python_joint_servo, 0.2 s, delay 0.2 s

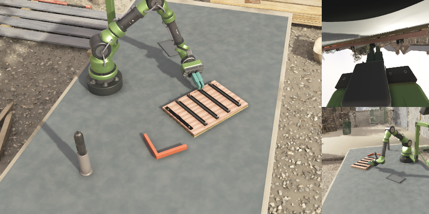R joints -33 49 2 111 -112 85 -46, 446 61 46, 59 -73 -34, 78 62 0, 5. Camera 716 -1380 1203, -23 71 -66, 96 29 -2
arm.servo_j([-0.580, 0.852, 0.038, 1.930, -1.953, 1.477, -0.808])
arm.gripper.move(0.005)

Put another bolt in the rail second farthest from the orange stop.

arm.servo_j([-0.581, 0.850, 0.038, 1.935, -1.960, 1.474, -0.804])
arm.gripper.move(0.010)
